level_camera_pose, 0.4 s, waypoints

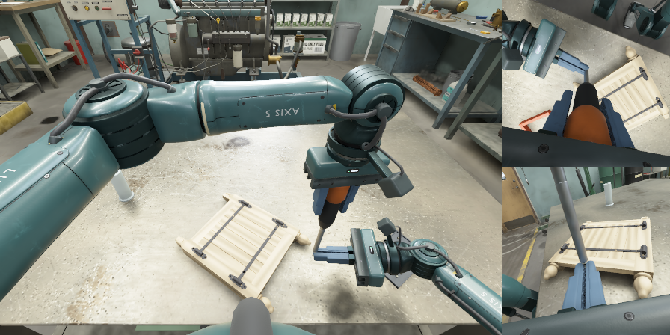R 154 494 267, -96 23 17, 18 0 98, 2. L 144 329 271, 0 100 -1, -99 0 -12, 37. Base. Head 0 41. Camera 587, 0 66 75, 100 0 0
R539623317404523517518500598002 L536582318500600499401500488037 B500500500 E500500

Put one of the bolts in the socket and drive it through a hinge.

R539623317404523517518500598000 L536582318500600499401500488027
